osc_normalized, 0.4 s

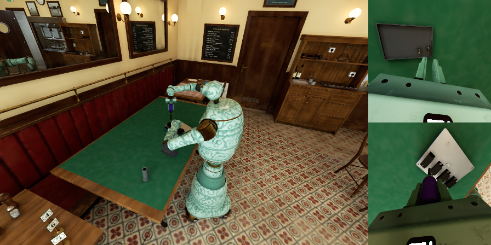R 574 -287 263, 0 1 -100, -87 -50 0, 37. L 441 15 79, 29 8 -96, 85 -49 21, 15. Base. Camera -81 1052 996, 30 -80 -52, -93 -37 4

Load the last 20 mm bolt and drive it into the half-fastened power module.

[0.016, -0.286, -0.180, 0.000, 0.000, 0.000, 0.50, -0.074, 0.019, -0.102, -0.153, 0.371, 0.260, 0.73, 0.000, 0.000, 0.000]
